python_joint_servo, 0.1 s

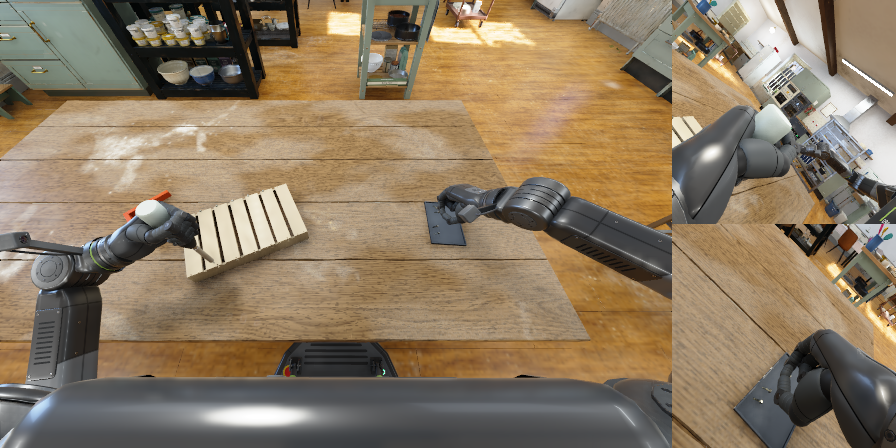R joints 43 74 -54 122 51 -50 39, 438 -286 829, 3 7 -100, 97 25 4, 0, tips 18 42 106, 19 51 107, 7 45 63, -10 43 56, -22 42 51. L joints -15 31 30 120 133 -73 15, 290 239 1004, -26 -96 8, -96 24 -16, 0, tips 35 -63 103, 20 -36 69, 6 -35 69, -9 -31 65, -22 -29 63. Torso joints 250. Base. Head 0 53. Camera 102 0 1324, 53 0 -85, 0 -100 0
right.servo_j([0.751, 1.299, -0.945, 2.128, 0.885, -0.868, 0.685])
right.gripper.move(0.000)
right.move_thumb(0.018, 0.042, 0.106)
right.move_index(0.019, 0.051, 0.107)
right.move_middle(0.007, 0.045, 0.063)
right.move_ring(-0.010, 0.043, 0.056)
right.move_little(-0.022, 0.042, 0.051)
left.servo_j([-0.259, 0.549, 0.521, 2.086, 2.317, -1.268, 0.261])
left.gripper.move(0.000)
left.move_thumb(0.035, -0.063, 0.103)
left.move_index(0.020, -0.036, 0.069)
left.move_middle(0.006, -0.035, 0.069)
left.move_ring(-0.009, -0.031, 0.065)
left.move_little(-0.022, -0.029, 0.063)
torso.move(0.250)
base.move(0.000, 0.000, 0.000)
head.move(0.001, 0.931)

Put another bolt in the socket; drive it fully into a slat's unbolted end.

right.servo_j([0.786, 1.287, -0.945, 2.143, 0.894, -0.964, 0.657])
right.move_thumb(0.019, 0.048, 0.103)
right.move_index(0.020, 0.047, 0.105)
right.move_ring(-0.010, 0.043, 0.057)
right.move_little(-0.021, 0.042, 0.051)
left.servo_j([-0.261, 0.551, 0.523, 2.087, 2.314, -1.271, 0.256])
left.move_thumb(0.034, -0.065, 0.102)
left.move_index(0.020, -0.046, 0.055)
left.move_middle(0.006, -0.046, 0.058)
left.move_ring(-0.010, -0.044, 0.054)
left.move_little(-0.022, -0.040, 0.048)
